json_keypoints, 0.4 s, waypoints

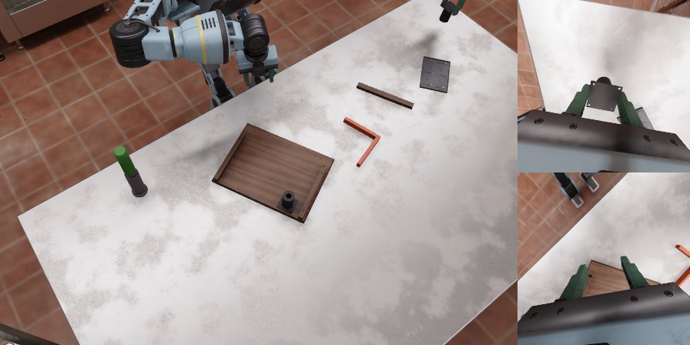R 449 -180 940, -5 12 -99, 47 88 9, 60. L 521 620 864, 1 -5 -100, 99 -11 2, 49. Base. Camera 1158 -704 1961, -39 29 -88, 59 81 1
{"right": {"points": [454.4, -194.6, 1058.7, 430.3, -215.1, 936.2, 467.7, -144.5, 943.3]}, "left": {"points": [519.7, 625.6, 983.6, 555.6, 615.6, 864.4, 486.9, 623.5, 863.1]}, "base": [0.0, 0.0, 0.000]}

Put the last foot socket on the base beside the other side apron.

{"right": {"points": [467.6, -191.5, 1037.4, 428.0, -161.6, 920.1, 478.6, -99.9, 949.7]}, "left": {"points": [500.9, 526.5, 1002.2, 538.3, 469.5, 899.1, 480.5, 479.3, 889.8]}, "base": [0.1, -0.1, 0.000]}
